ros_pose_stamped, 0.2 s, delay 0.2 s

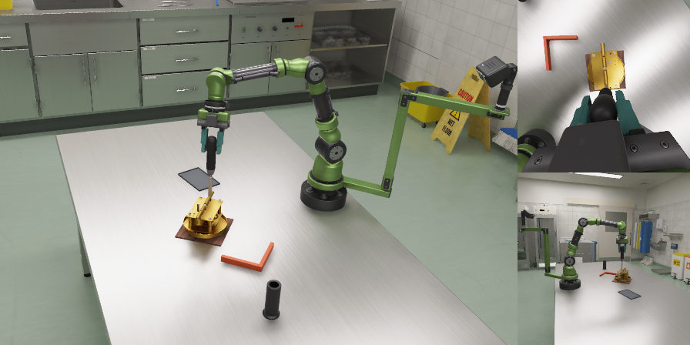R 321 -312 279, 27 6 -96, 22 -97 0, 38. Camera 1715 333 1079, -82 -28 -50, -36 93 7
pose: {position: {x: 0.3207, y: -0.3121, z: 0.2786}, orientation: {x: -0.984, y: -0.112, z: -0.138, w: 0.016}}
gripper: {position: 0.0378}

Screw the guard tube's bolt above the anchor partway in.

pose: {position: {x: 0.3210, y: -0.3117, z: 0.2755}, orientation: {x: -0.984, y: -0.111, z: -0.139, w: 0.019}}
gripper: {position: 0.0000}
